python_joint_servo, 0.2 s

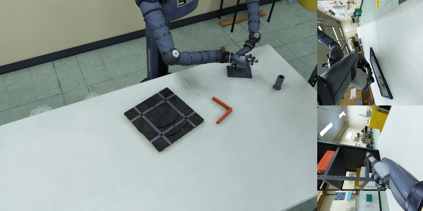R joints 53 13 -97 83 121 48 58, 568 148 223, 33 87 36, 92 -21 -34, 0, tips 65 96 80, 22 34 63, 5 30 59, -12 27 53, -27 39 71. L joints 40 56 -82 87 -27 35 -1, 470 170 24, 67 -49 -56, 59 81 -2, 0, tips 17 -40 106, 19 -53 108, 7 -44 68, -10 -41 60, -22 -40 55. Torso joints 738. Base. Camera 1246 -1119 1369, -49 41 -77, 64 77 0
right.servo_j([0.931, 0.221, -1.702, 1.447, 2.113, 0.840, 1.013])
right.gripper.move(0.000)
right.move_thumb(0.065, 0.096, 0.080)
right.move_index(0.022, 0.034, 0.063)
right.move_middle(0.005, 0.030, 0.059)
right.move_ring(-0.012, 0.027, 0.053)
right.move_little(-0.027, 0.039, 0.071)
left.servo_j([0.691, 0.978, -1.427, 1.526, -0.466, 0.619, -0.009])
left.gripper.move(0.000)
left.move_thumb(0.017, -0.040, 0.106)
left.move_index(0.019, -0.053, 0.108)
left.move_middle(0.007, -0.044, 0.068)
left.move_ring(-0.010, -0.041, 0.060)
left.move_little(-0.022, -0.040, 0.055)
torso.move(0.738)
base.move(0.000, 0.000, 0.000)

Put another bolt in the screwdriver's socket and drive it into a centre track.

right.servo_j([0.905, 0.181, -1.703, 1.400, 2.098, 0.844, 1.015])
right.move_thumb(0.064, 0.096, 0.080)
right.move_index(0.022, 0.035, 0.061)
right.move_middle(0.005, 0.032, 0.059)
right.move_ring(-0.011, 0.028, 0.051)
right.move_little(-0.028, 0.040, 0.069)
left.servo_j([0.657, 0.959, -1.385, 1.471, -0.451, 0.706, -0.116])
left.move_thumb(0.019, -0.042, 0.105)
left.move_index(0.019, -0.050, 0.106)
left.move_middle(0.007, -0.044, 0.069)
left.move_little(-0.021, -0.040, 0.055)
